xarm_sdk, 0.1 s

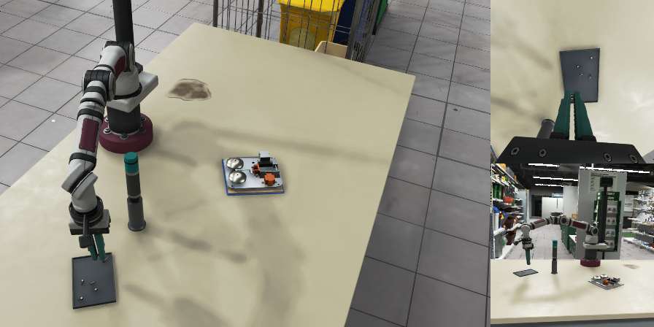R 232 -499 838, 0 8 -100, -90 -44 -4, 6. Camera 786 -1160 1820, -24 73 -64, 93 36 7
arm.set_servo_cartesian([232.2, -498.8, 838.3, -177.9, 4.0, -63.7])
arm.set_gripper_position(64)

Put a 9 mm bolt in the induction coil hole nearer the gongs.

arm.set_servo_cartesian([252.9, -480.8, 867.3, -172.7, 1.9, -56.4])
arm.set_gripper_position(0)
